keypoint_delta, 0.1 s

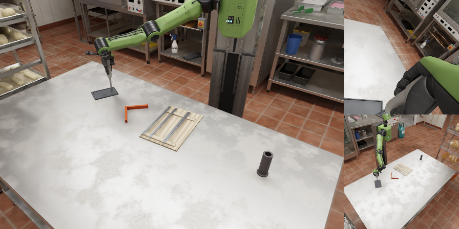R -379 697 1396, 2 100 2, -2 -2 100, 21, tips 16 21 124, 24 57 125, 6 58 125, -11 43 56. Base. Camera 845, 0 59 81, 100 0 0

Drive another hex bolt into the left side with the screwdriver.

R502498500498500515500501485t500518496i499492497m500490495r501500499 B500500500
